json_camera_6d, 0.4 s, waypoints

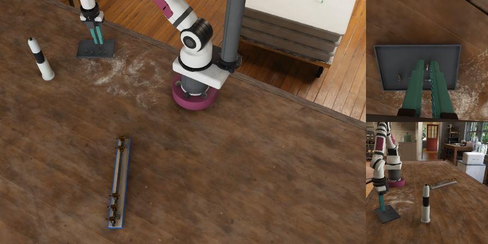R -343 -332 1485, 1 55 84, 100 7 -6, 10. Camera 1848, -1 -55 -84
{"arm": {"position": [-0.343, -0.332, 1.485], "rotation": [0.097, -0.834, 0.544, 0.995, 0.073, -0.065], "gripper": 0.010}}

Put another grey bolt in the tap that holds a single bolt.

{"arm": {"position": [-0.341, -0.326, 1.500], "rotation": [0.071, -0.831, 0.552, 0.997, 0.051, -0.051], "gripper": 0.010}}
